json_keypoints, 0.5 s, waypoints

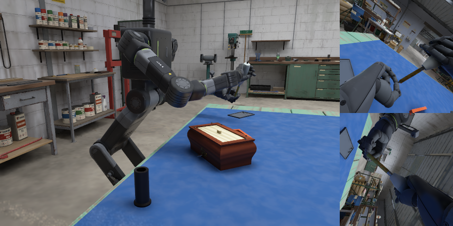R 519 149 269, 79 61 -11, -56 78 29, 0, tips 17 66 115, 21 78 126, 4 42 122, -12 59 120, -28 66 109. L 430 175 142, 52 -80 -31, -84 -54 0, 0, tips 18 -41 106, 19 -53 107, 6 -45 63, -10 -43 56, -22 -42 51. Base. Camera 593 -1248 401, -35 91 -24, 93 36 -1
{"right": {"points": [424.2, 76.1, 281.4, 524.4, 141.0, 265.6, 513.2, 156.6, 271.5], "thumb": [17.2, 66.3, 115.4], "index": [20.6, 78.1, 125.6], "middle": [4.3, 42.4, 121.7], "ring": [-12.5, 59.4, 120.1], "little": [-27.6, 65.8, 108.5]}, "left": {"points": [368.4, 270.6, 179.2, 422.1, 169.4, 142.2, 438.9, 180.3, 142.1], "thumb": [18.1, -40.7, 105.8], "index": [19.1, -53.0, 107.4], "middle": [6.3, -44.8, 62.6], "ring": [-9.8, -43.0, 55.9], "little": [-22.2, -41.6, 50.9]}, "base": [0.0, 0.0, 0.000]}

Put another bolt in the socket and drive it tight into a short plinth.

{"right": {"points": [423.9, 76.1, 282.3, 524.0, 140.9, 265.9, 512.9, 156.5, 271.7], "thumb": [18.0, 84.7, 103.1], "index": [20.2, 73.2, 125.6], "middle": [5.7, 35.3, 117.8], "ring": [-12.3, 59.8, 119.9], "little": [-27.5, 65.6, 108.5]}, "left": {"points": [370.3, 268.4, 179.9, 423.8, 167.0, 142.9, 440.9, 178.1, 142.9], "thumb": [19.1, -55.7, 96.8], "index": [23.0, -36.9, 93.4], "ring": [-9.8, -43.1, 55.7], "little": [-21.7, -41.6, 50.5]}}
